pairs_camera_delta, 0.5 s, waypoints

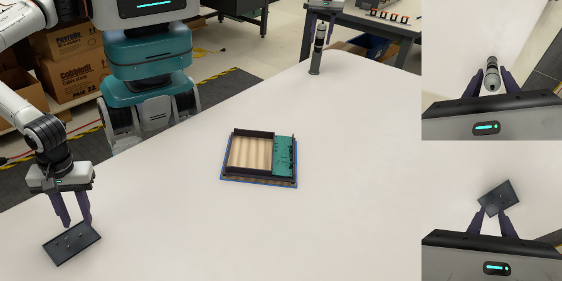R -320 191 863, 2 79 61, -100 6 -5, 40. L 446 -410 1465, 1 80 60, -96 -16 24, 50. Base. Camera 718, -1 -79 -61

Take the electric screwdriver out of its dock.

R: position x=+0 y=-1 z=-1 | L: position x=+1 y=+22 z=+18 rotation rx=-0.1 ry=+0.1 rz=-0.2
